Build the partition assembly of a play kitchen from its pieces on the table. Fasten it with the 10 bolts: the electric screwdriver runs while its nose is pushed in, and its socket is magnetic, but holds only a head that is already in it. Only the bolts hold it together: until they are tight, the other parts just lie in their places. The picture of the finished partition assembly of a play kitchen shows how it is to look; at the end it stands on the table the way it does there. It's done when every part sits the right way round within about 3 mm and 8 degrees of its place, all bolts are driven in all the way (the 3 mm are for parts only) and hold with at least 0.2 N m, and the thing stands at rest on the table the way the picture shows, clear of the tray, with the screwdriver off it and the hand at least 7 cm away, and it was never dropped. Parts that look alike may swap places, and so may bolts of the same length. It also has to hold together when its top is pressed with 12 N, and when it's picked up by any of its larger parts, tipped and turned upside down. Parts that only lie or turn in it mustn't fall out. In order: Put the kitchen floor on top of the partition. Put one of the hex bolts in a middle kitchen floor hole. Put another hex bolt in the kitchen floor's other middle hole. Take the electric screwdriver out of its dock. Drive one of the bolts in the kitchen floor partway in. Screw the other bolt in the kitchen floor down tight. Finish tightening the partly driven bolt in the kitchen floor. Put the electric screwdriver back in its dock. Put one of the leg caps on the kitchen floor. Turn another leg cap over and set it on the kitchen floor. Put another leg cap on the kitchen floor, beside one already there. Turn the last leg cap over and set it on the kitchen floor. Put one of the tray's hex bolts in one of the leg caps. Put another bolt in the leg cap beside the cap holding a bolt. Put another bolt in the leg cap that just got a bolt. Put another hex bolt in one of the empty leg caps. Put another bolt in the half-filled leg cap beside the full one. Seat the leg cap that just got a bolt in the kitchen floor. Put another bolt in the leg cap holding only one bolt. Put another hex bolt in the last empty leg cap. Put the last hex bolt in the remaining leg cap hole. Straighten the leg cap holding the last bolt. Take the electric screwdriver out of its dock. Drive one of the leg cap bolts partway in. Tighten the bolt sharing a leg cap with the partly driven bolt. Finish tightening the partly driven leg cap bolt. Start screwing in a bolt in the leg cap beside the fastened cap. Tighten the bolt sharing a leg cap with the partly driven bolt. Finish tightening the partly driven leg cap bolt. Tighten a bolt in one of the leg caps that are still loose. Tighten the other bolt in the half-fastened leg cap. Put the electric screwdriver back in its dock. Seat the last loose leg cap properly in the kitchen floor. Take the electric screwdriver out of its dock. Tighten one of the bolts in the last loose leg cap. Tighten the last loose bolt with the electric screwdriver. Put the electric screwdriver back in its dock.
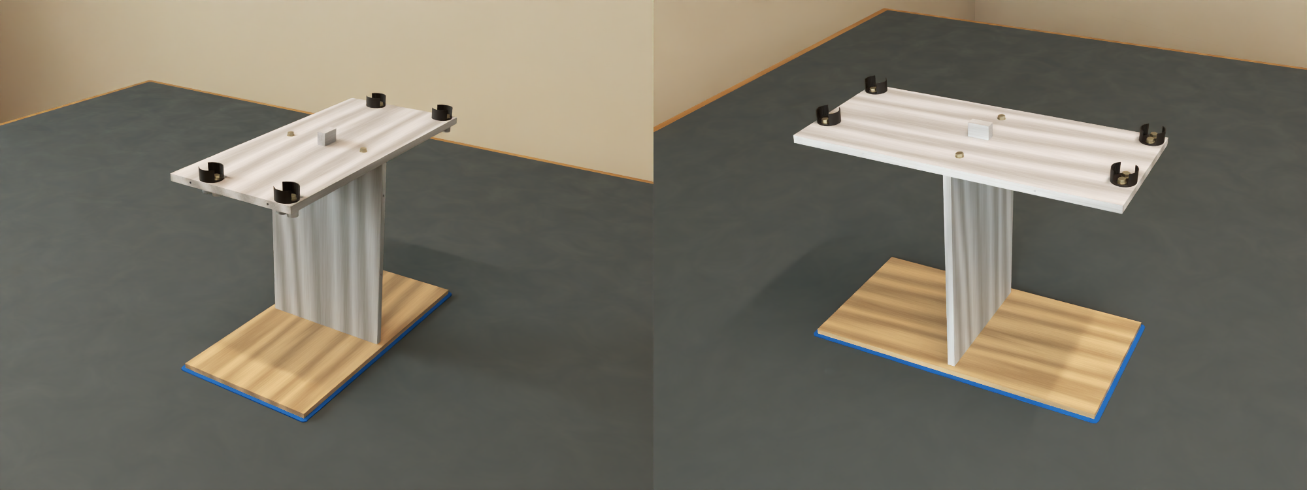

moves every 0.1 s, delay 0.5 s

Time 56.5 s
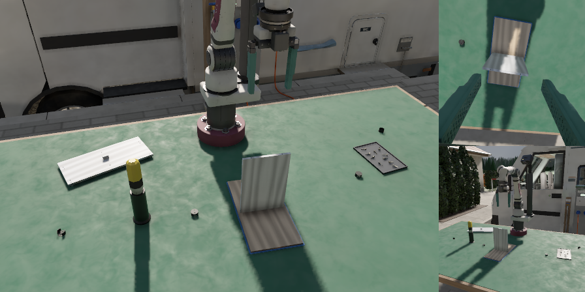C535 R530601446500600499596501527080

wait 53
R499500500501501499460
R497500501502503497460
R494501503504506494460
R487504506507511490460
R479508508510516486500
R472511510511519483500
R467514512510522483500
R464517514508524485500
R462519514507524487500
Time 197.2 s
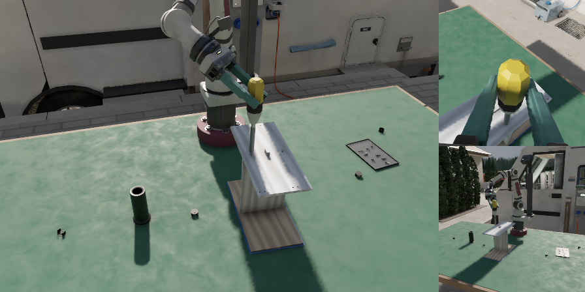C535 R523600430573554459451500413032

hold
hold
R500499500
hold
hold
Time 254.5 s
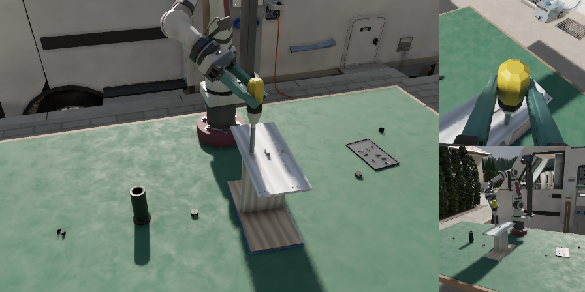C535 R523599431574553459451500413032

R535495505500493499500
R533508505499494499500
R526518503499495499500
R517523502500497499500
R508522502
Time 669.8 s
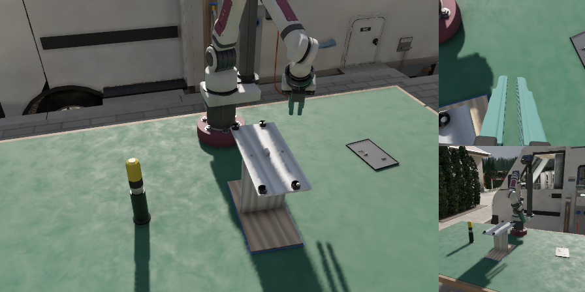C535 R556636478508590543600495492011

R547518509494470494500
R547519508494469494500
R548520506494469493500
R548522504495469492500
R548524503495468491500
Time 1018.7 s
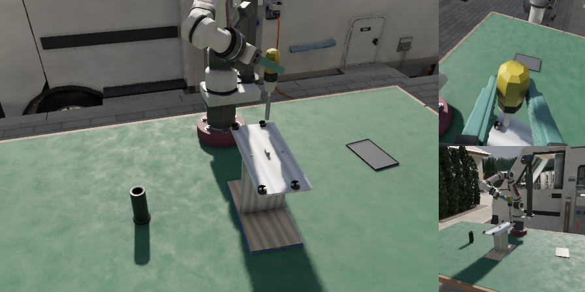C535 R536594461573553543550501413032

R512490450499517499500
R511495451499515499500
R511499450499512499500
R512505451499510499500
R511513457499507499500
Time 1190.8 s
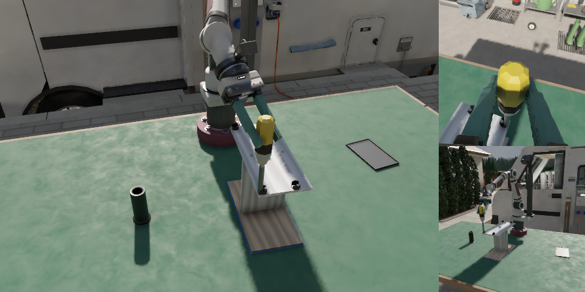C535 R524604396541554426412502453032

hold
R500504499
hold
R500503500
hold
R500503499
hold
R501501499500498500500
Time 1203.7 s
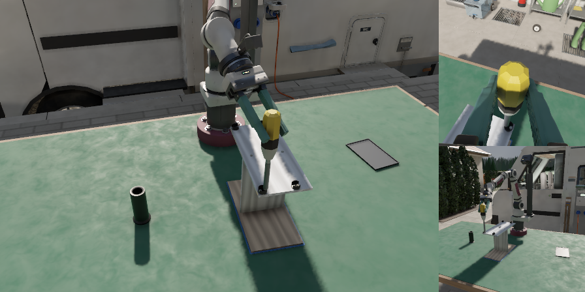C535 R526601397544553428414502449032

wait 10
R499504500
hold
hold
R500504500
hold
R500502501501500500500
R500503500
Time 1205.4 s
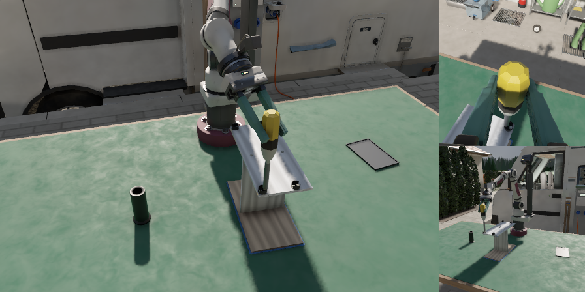C535 R526602397544553428414502449032

hold
R500504501
hold
hold
hold
hold
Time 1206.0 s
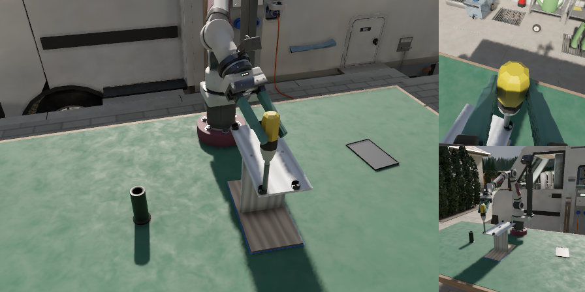C535 R526602397544553428414502449032

hold
hold
hold
hold
hold
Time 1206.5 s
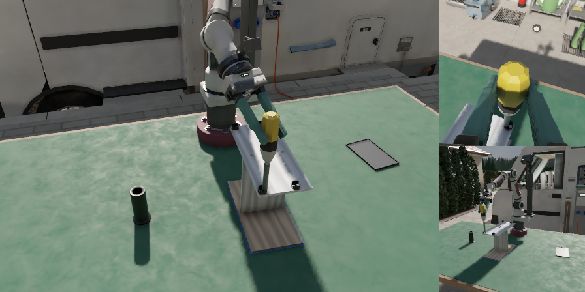C535 R526602397544553428414502449032

hold
hold
hold
hold
R500503500
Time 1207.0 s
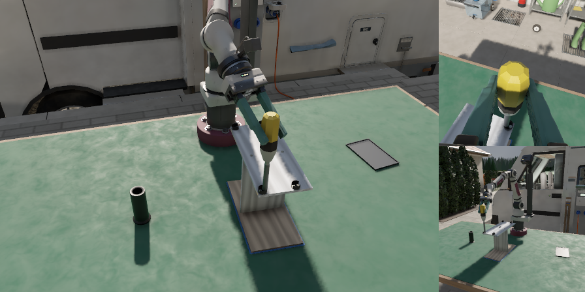C535 R526602397544553428414502449032

R500504500
hold
R500505501
hold
hold
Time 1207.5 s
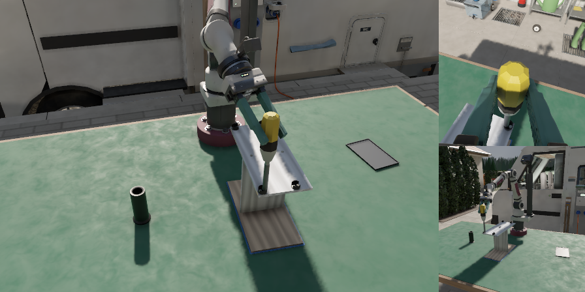C535 R526602397544553428414502449032

R500503500
hold
hold
R499504501
hold
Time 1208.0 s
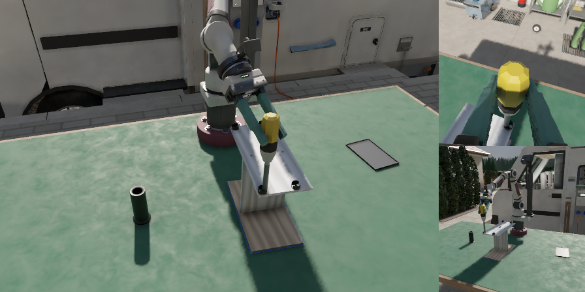C535 R526603397544553428414502449032

R500504500
hold
hold
R500504501
hold
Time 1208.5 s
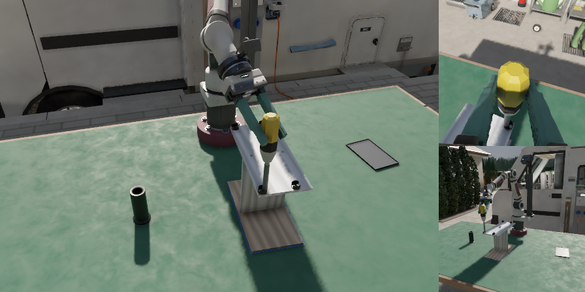C535 R526603397544553428414502449032

R500504500
hold
R500504500
hold
hold
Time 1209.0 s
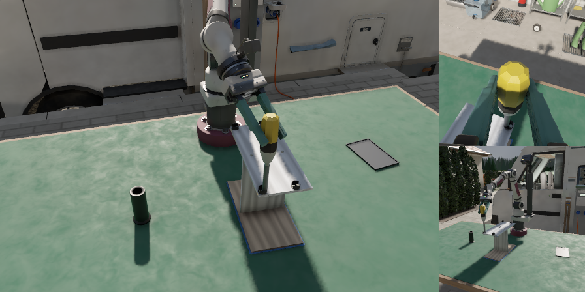C535 R526603397544553428414502449032

R500504501
hold
hold
hold
R500504500
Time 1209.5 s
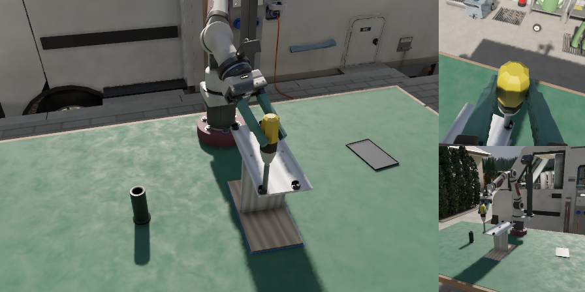C535 R526603397544553428414502449032

hold
hold
hold
hold
hold
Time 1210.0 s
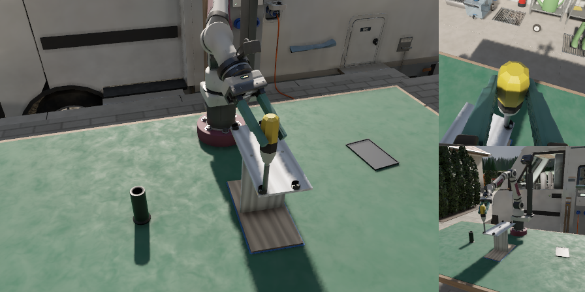C535 R526604397544553428414502449032

R500504501
hold
R500504500
hold
hold
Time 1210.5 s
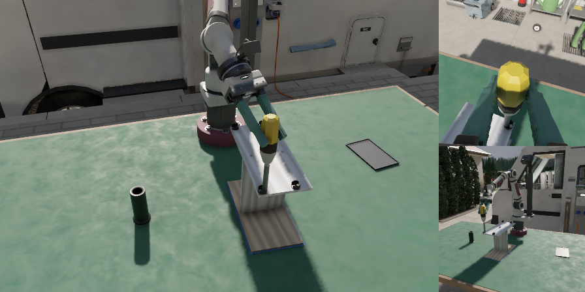C535 R526604397544553428414502449032

hold
hold
hold
R500504500
hold
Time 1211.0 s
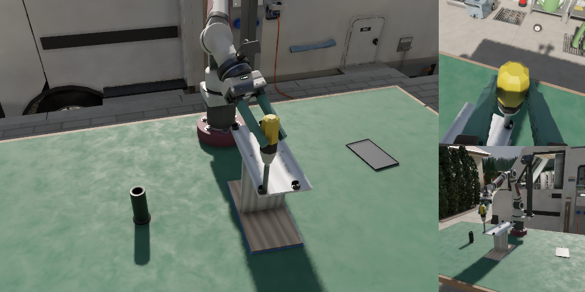C535 R526604397544553428414502449032

hold
R500504500
hold
hold
R499505500
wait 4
R501503500501499501500
R501501501501498501500
R500500501501497501500
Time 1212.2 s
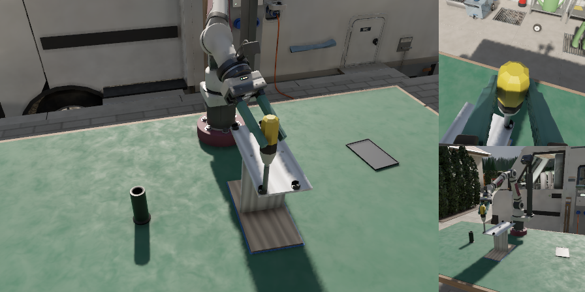C535 R526604397544553428414503449032

R500499500501497500500
R500498500
R500497500
R500496500
hold
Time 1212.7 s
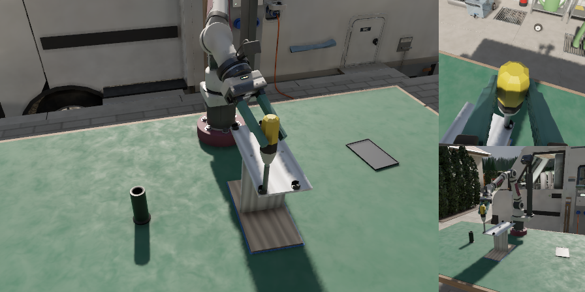C535 R526604397545554429415502448032

hold
hold
hold
hold
hold
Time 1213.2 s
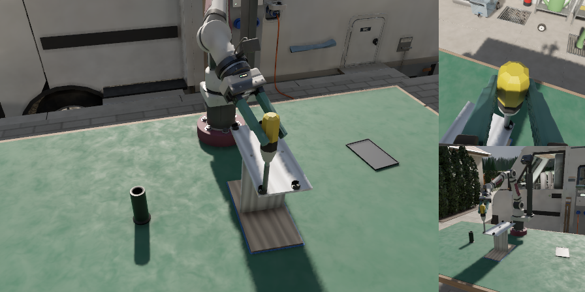C535 R526602397547554430416503446032

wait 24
R500499501
R500498501
R499496501
R499493500
R500490500
R500486500
R500485500
R500487500
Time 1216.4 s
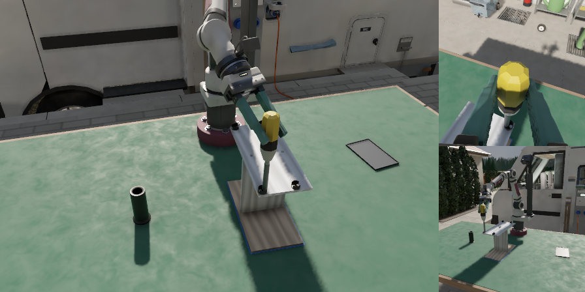C535 R526602397547554430416502446032

R500491500
hold
hold
hold
hold
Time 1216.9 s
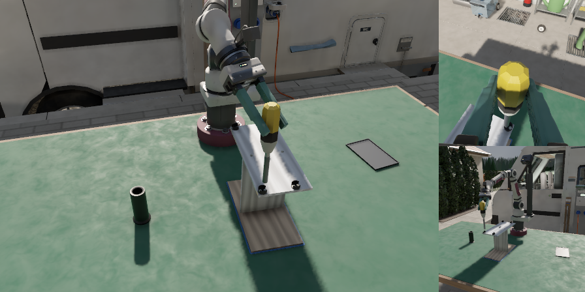C535 R526596397547554430416503446032

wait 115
R500497500
R499494501
R494491503
R487488505
R477486508
R469485512
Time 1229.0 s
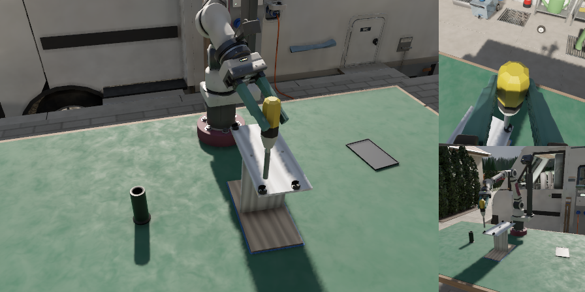C535 R526594397547554430416503446032

R461487515
R455490518499500500500
R452495520
R451500520
R452503519
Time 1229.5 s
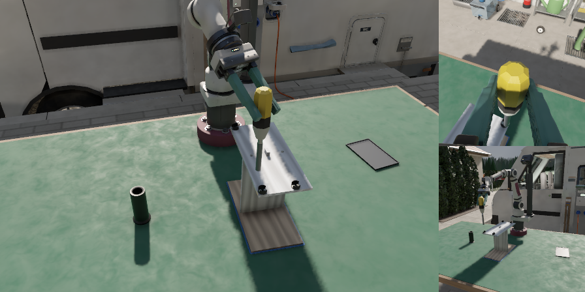C535 R520589399547554430416503446032

R453507519
R455512518500500501500
R455517517
R456522516
R457526515
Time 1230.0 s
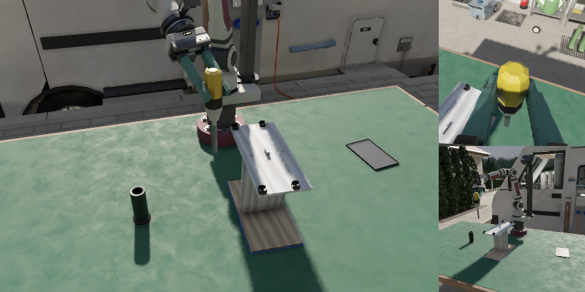C535 R497585409547553430416502445032

R459530513
R461532511
R467536507
R473539504499501501500
R482540502
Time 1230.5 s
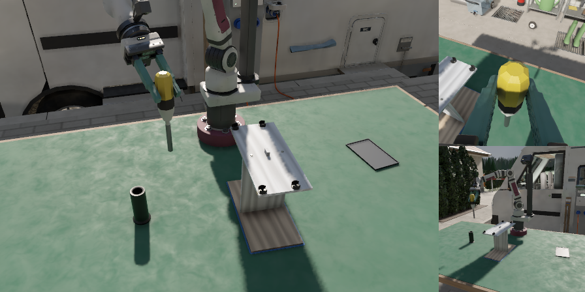C535 R472593418547553430416501445032

R489539501500500500500
R495538500
R499536500
R500533501
R499530501
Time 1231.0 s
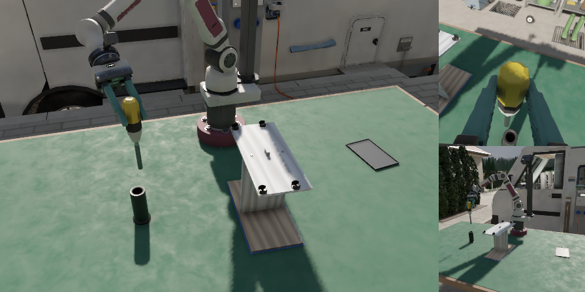C535 R452613423547553429416501445032

R499527501
R500524501
R500519501
R500515501
R500510501
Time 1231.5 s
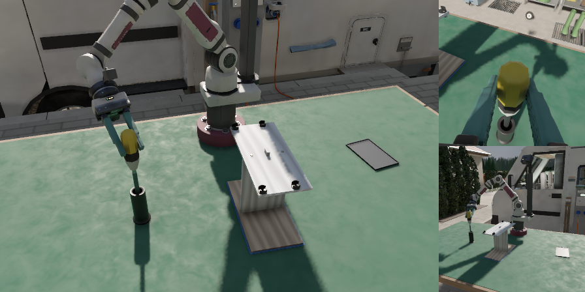C535 R450632423547552429416501445032

R500506500
hold
hold
hold
hold
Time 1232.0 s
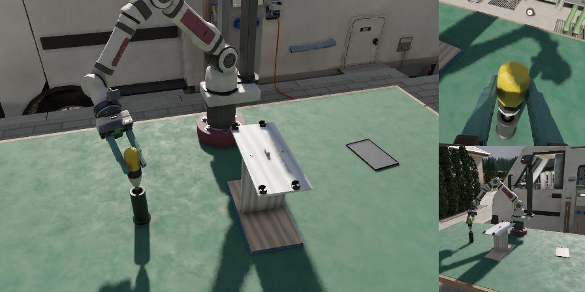C535 R450643424547553429416501445032

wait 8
R500501501
R500503501
R500505500
R500507500
R499508500
R499508500
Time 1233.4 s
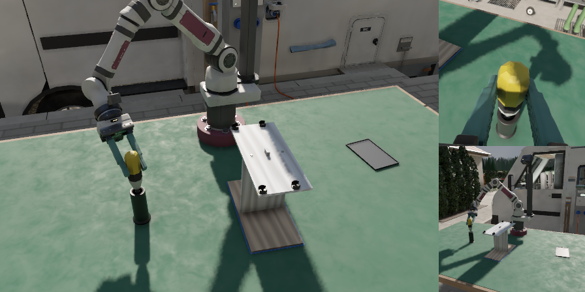C535 R450645423547553429416501445032

R499506500
R500505500
hold
hold
hold
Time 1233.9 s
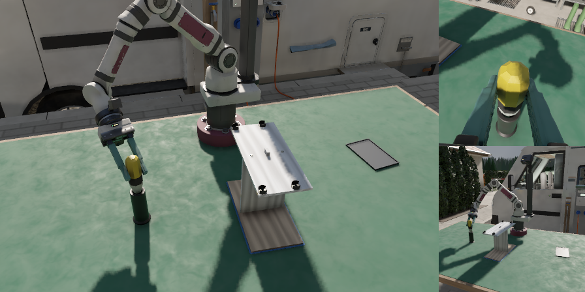C535 R450649424547553429416501445032

hold
hold
hold
hold
hold
hold
R499500500500500500517
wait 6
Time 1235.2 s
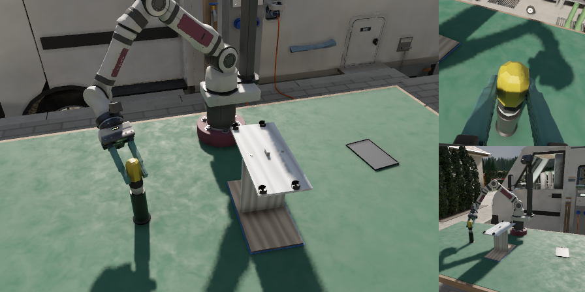C535 R450650423547553429416501445032

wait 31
R500498501
R499496503
R497490506
R495484509
R493479511501500501500
R492474513
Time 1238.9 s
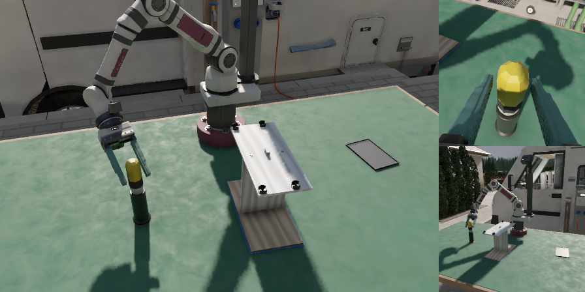C535 R450650423547553429416501445049

R492472511501501505500
R490471507503502511500
R489472500506502518500
R487471492508503525500
R484468485509504528500
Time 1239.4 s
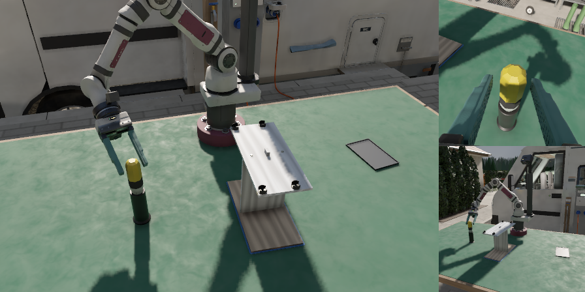C535 R447642428546554429416500445049

R481463480509505529500
R479460476508505527500
R477460472506504522500
R478464472504503515500
R480467475
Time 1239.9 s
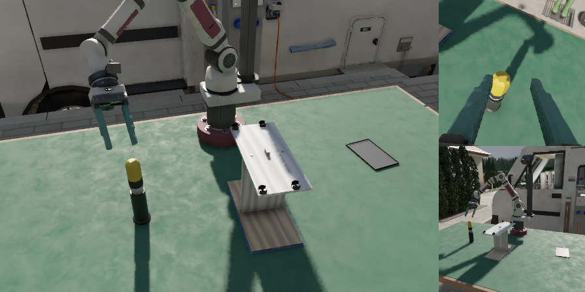C535 R441627428523571434417479448049

R483473479497500496500
R487483484494498486500
R493495490492496478500
R500505497490495471500
R506513506489494469500
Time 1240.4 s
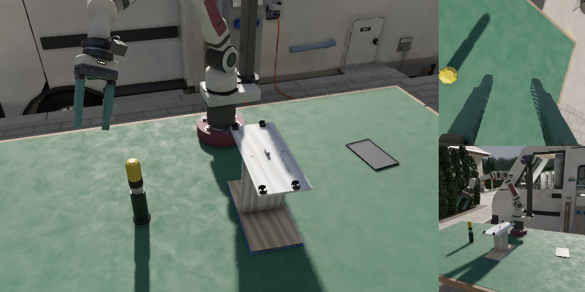C535 R431608416490581443426455449049

R512520514489494470500
R516527518491496474500
R520533520494497481500
R523537522497498488500
R525538524
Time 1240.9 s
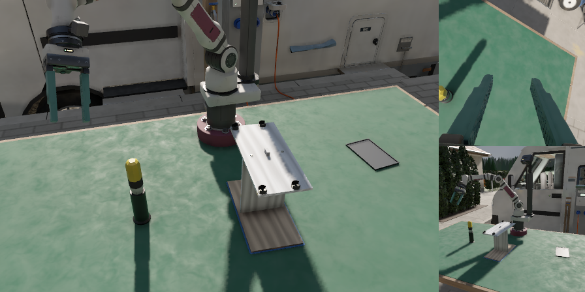C535 R426601409515575436418473450049

R525535524500499498500
R523530523
R518523519
R513516513
R508510508
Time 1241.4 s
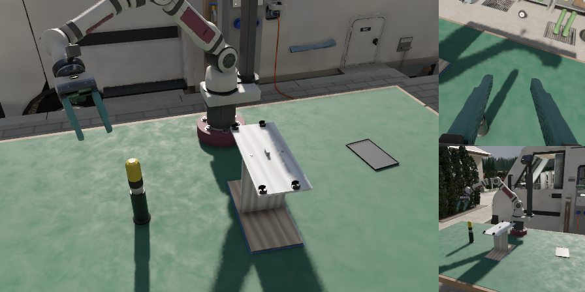C535 R435616419545554429416500446049

hold
R501501501
hold
hold
hold
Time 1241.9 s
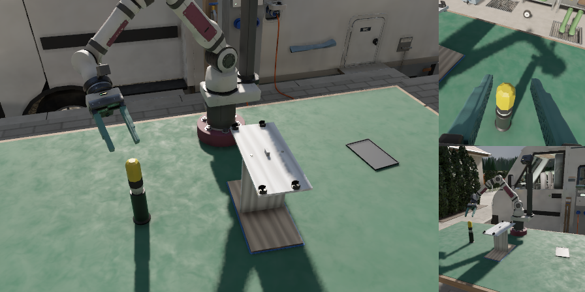C535 R446630429546553429416501446049

hold
hold
hold
hold
hold
